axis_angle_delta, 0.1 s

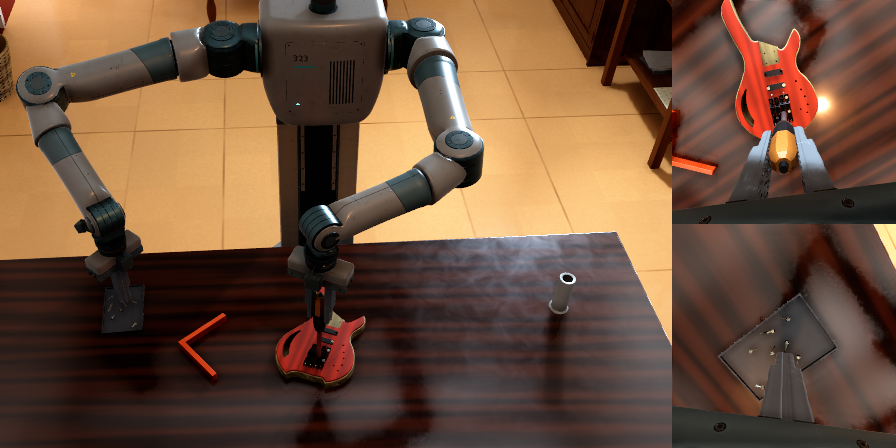R 459 -503 44, 1 1 -100, -74 67 0, 0. L 665 -46 191, -1 0 -100, 46 89 -1, 27. Base. Camera 1805 -134 1547, -72 7 -69, 8 100 3

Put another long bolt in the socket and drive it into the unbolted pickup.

right position: -0.1 -0.1 -1.0; rotation: -0.27 0.26 -0.92 2.0; gripper: 0.0
left position: 0.0 0.0 0.1; gripper: 0.0
base: 0.0 0.0 0.0
